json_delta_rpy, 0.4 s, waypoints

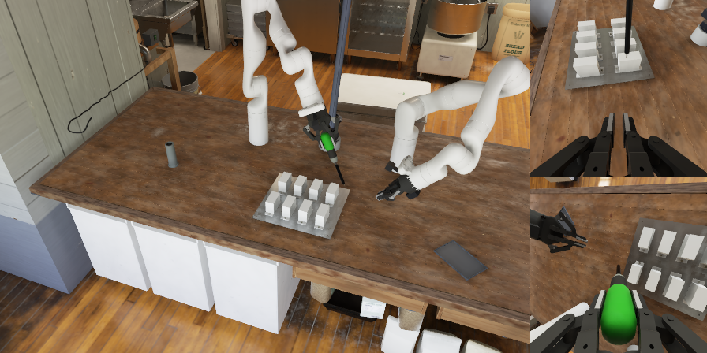R 374 73 284, 9 42 -90, 24 -89 -39, 34. L 434 303 144, -11 -66 -75, -98 17 -1, 11. Camera 1689 368 1190, -72 -30 -62, -36 93 -3

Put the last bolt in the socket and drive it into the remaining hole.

{"right": {"position": {"x": -22.9, "y": -51.7, "z": 0.0}, "rotation": {"roll": -11.7, "pitch": -4.9, "yaw": 25.6}, "grip": 0.29}, "left": {"position": {"x": 20.0, "y": 31.4, "z": 48.0}, "rotation": {"roll": 15.5, "pitch": -2.4, "yaw": -0.1}}}
